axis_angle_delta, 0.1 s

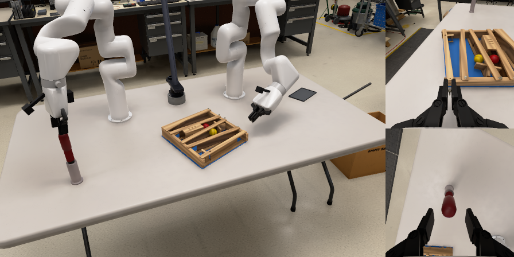R 501 -566 261, 5 -13 -99, -93 -37 0, 58. L 485 222 113, 25 -82 -52, -96 -29 -1, 6. Camera 1566 -414 833, -81 26 -53, 33 94 -4

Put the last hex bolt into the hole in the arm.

left position: 0.1 -0.3 -0.5; rotation: 0.45 0.08 0.89 0.4; gripper: 0.0
